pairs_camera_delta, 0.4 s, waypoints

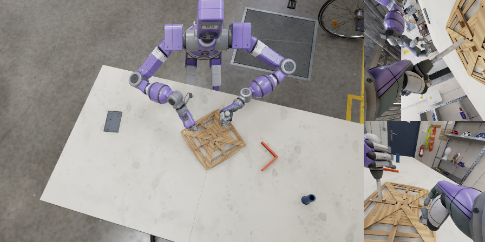R 78 29 1690, 37 38 85, 28 82 -49, 0, tips 17 36 106, 18 58 108, 6 43 74, -10 40 66. L 245 31 1602, -9 95 -29, 99 11 4, 0, tips 35 -63 103, 20 -37 69, 5 -35 68, -9 -33 62. Base. Camera 1689, -3 -40 -92

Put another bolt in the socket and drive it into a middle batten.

R: position x=+50 y=-16 z=-3 rotation rx=-0.1 ry=-13.1 rz=+4.2 thumb thumb_x=+0 thumb_y=+0 thumb_z=+0 index index_x=+0 index_y=+0 index_z=+0 middle middle_x=+0 middle_y=+1 middle_z=+0 ring ring_x=+0 ring_y=+0 ring_z=+0 | L: position x=+42 y=-3 z=+12 rotation rx=-4.5 ry=+11.5 rz=+5.5 thumb thumb_x=-1 thumb_y=-1 thumb_z=+0 index index_x=+1 index_y=-10 index_z=-12 middle middle_x=+0 middle_y=-9 middle_z=-9 ring ring_x=+0 ring_y=-8 ring_z=-9 | base forward=+0 left=+0 turn_left=+0.0
